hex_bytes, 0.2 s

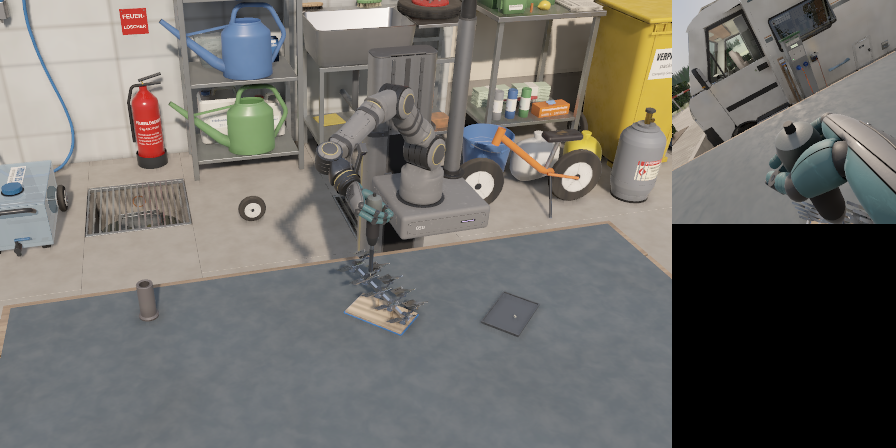R 130 807 1377, 89 37 -26, -32 11 -94, 0, tips 12 30 103, 17 45 104, 4 42 104. Base. Camera 1843, 1 52 86, 100 -1 0

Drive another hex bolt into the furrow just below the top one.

7F580B807800800800FFF800800800800800800800800800800800800
